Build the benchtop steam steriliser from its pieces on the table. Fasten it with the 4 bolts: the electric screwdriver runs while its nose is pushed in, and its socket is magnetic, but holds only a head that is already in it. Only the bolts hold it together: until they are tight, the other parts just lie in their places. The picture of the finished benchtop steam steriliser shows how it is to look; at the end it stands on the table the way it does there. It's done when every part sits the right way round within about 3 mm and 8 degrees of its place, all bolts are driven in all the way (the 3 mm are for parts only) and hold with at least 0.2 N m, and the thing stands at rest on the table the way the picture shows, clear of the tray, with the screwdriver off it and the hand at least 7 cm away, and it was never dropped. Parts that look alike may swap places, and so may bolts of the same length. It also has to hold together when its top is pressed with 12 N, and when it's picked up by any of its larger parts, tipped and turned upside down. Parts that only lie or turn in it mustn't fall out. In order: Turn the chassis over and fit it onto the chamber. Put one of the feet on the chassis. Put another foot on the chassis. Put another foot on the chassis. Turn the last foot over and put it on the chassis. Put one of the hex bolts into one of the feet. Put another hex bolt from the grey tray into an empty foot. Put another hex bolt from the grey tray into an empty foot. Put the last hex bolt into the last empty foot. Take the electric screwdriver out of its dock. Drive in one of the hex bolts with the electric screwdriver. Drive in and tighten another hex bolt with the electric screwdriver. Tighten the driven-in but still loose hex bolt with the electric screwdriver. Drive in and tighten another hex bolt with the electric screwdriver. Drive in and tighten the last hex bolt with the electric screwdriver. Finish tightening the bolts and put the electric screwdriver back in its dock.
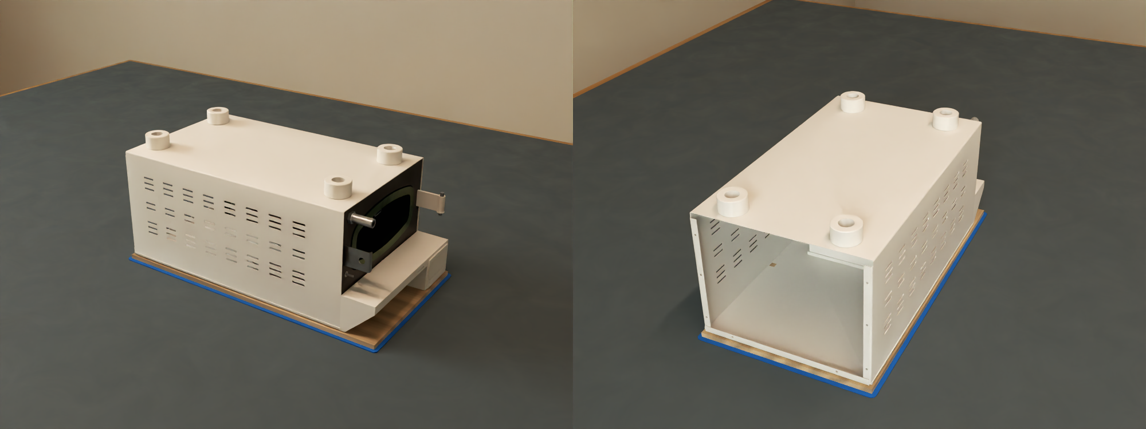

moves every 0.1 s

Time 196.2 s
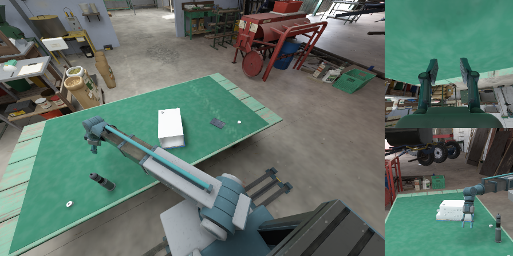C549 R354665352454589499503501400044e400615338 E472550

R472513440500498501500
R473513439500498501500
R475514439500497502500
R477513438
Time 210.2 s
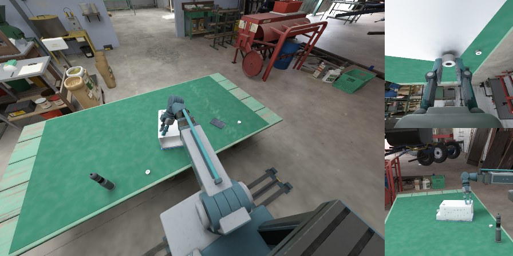C549 R451661377455586477545500411025e485612367 E472550

R496507497
R499505499500500499500
R500503500
hold
hold
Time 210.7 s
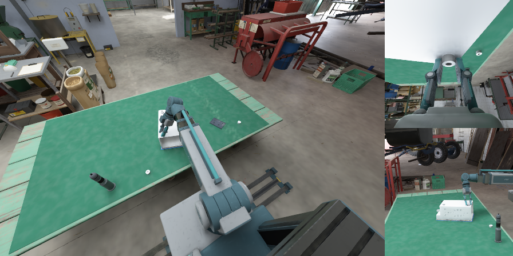C549 R450662377455586477545500411025e484614367 E472550

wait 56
R500502500500500500515
hold
hold
hold
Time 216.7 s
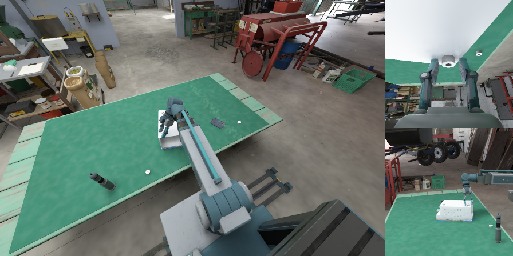C549 R450662377455586477545500411041e484614367 E472550

hold
R500495500
R499488499500499500504
R497482494500497500500
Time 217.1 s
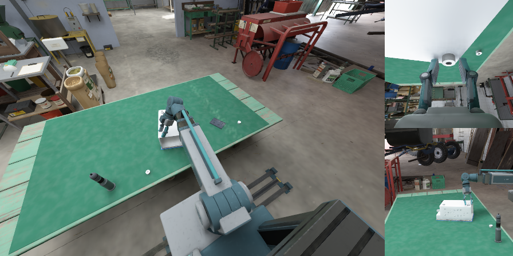C549 R450661377455586477545500411040e484613367 E472550

R494480487500493500500
R491489477500487500500
R488500469500482500500
R485510463500479500500
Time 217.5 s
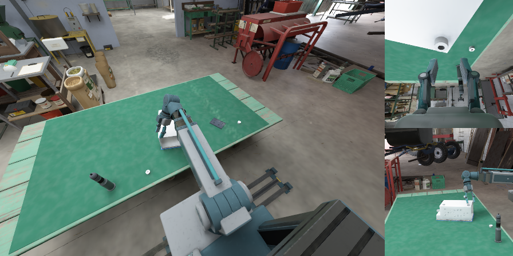C549 R447656370459587472557500418045e480609363 E472550

R484515461500478500500
R484517460499477500500
R484518461499477500500
R484520462499477500500
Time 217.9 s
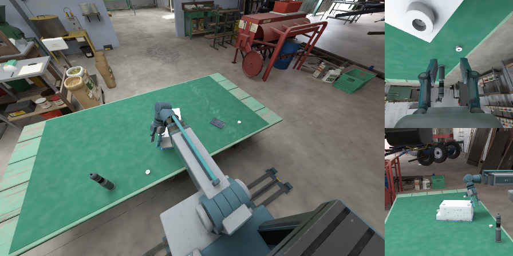C549 R441662356468587461577500436045e471614356 E472550

R484520462500477501500
R484522462500478501500
R485523462500478500500
R484525462500478500500
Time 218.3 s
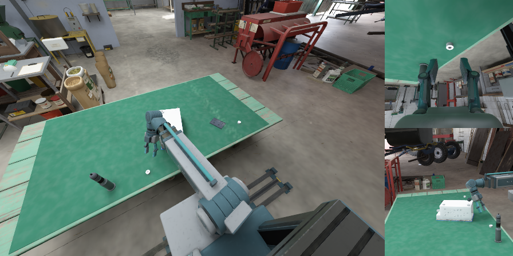C549 R435670343480586454592500460045e461620348 E472550

R484526462500477500500
R485527464500479500500
R487527468499481500500
R491525476499485500500
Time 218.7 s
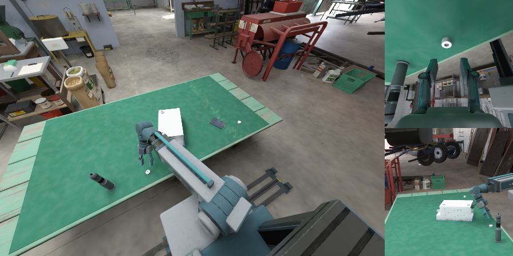C549 R430679330493586450599500485045e451628340 E472550

R494521484500490500500
R497514492500495501500
hold
hold
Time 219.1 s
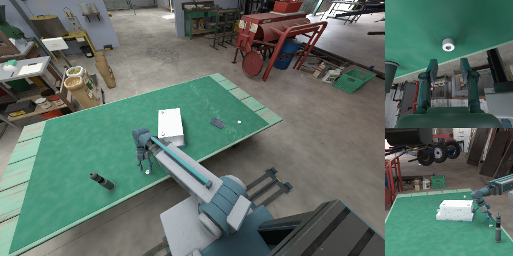C549 R428685326497586449600500495045e448633337 E472550

R500500500500500500500
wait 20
R500501500
R500504500
R500509500
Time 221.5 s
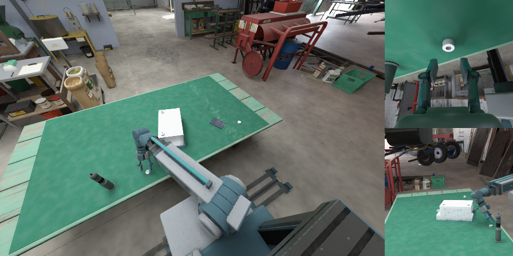C549 R428686325497586449600500495045e448633337 E472550

R500517499
R500522499
R500521499
R500516500
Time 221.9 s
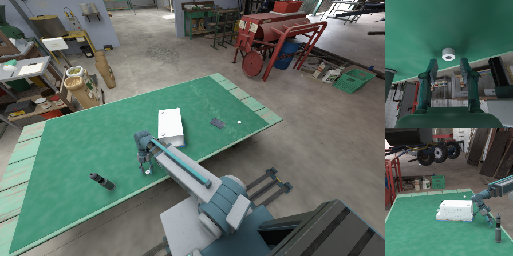C549 R428692325497586449600500494045e448638337 E472550

R500509500
R500504501
hold
R500500500500500500474
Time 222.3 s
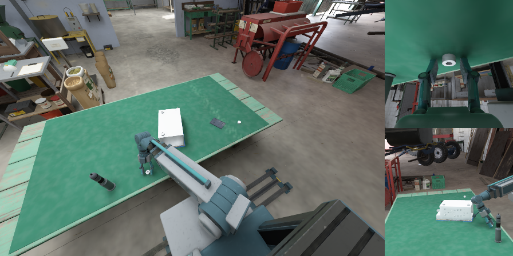C549 R428694325497586449600500495045e448640337 E472550

R500500500
hold
hold
hold
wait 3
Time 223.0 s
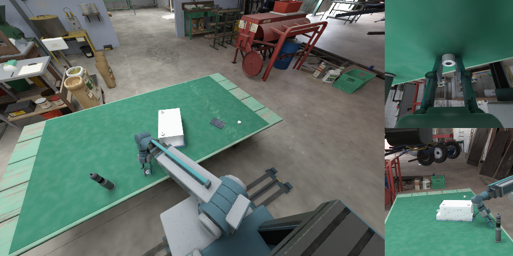C549 R428694325497586449600500495025e447640337 E472550

hold
hold
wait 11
R500496500
R500489500
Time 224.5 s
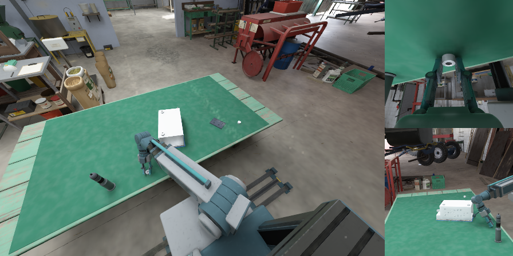C549 R428694325497586449600500495025e448640337 E472550

R504477504500502500500
R510465511500506500500
R519457519500510500500
R527455527500515500500
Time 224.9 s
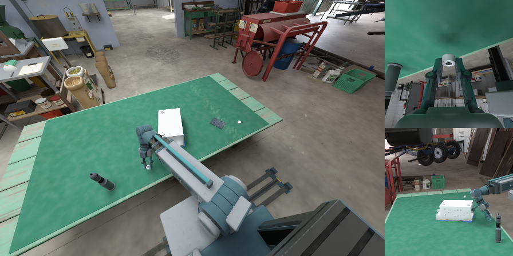C549 R432681330493586450599501487025e452631339 E472550

R532458534500518500500
R535462539500521499500
R537465543500522499500
R539468544500523499500
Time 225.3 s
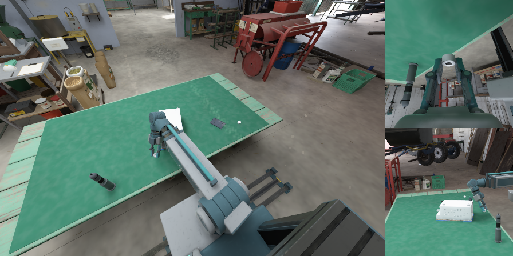C549 R445668344480586454592500462025e467620347 E472550

R540471545500523500500
R541475545500524500500
R541478545500524500500
R542480546500524499500
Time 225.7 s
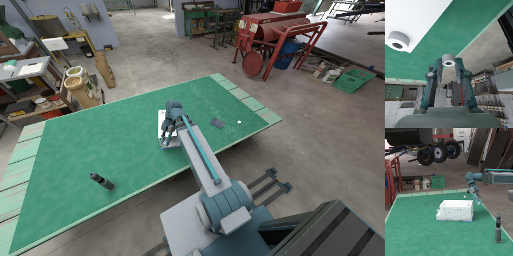C549 R458660357469586460580501440025e484612357 E472550

R542482547500523499500
R542485548500523499500
R541492546500523500500
R538500544500522500500
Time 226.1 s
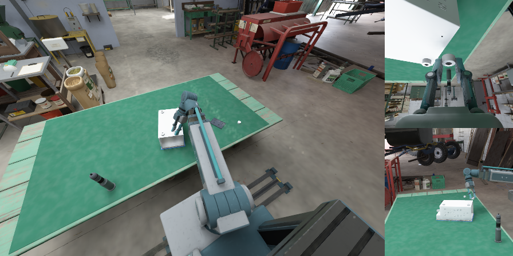C549 R474654375458586471557500418025e500608366 E472550

R530508535500518500500
R519514524500512500500
R509514512
hold
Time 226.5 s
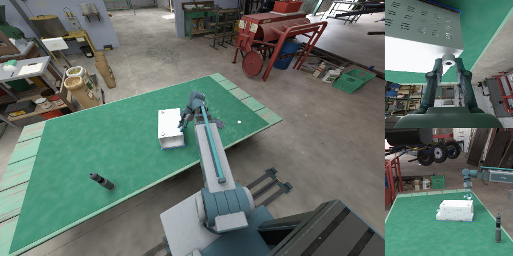C549 R481658383454586477546500411025e509611372 E472550

hold
hold
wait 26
R496501499
R491501497
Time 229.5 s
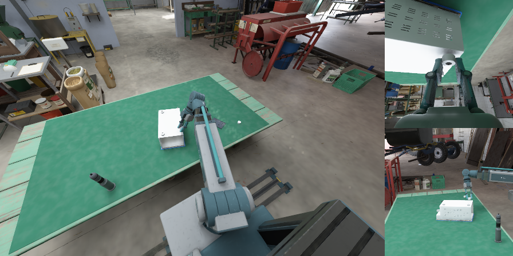C549 R480659383454586477546500411025e509611372 E472550

R487504495
R486507494
R489508495
R494507497
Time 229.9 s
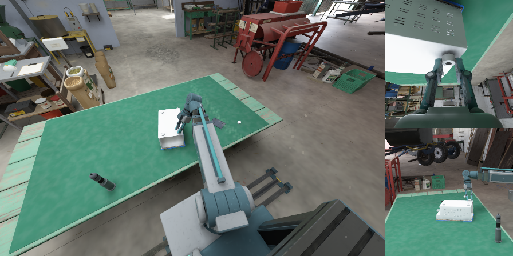C549 R476661381455586477546500411025e505613370 E472550

R498505499
R500504499
hold
hold
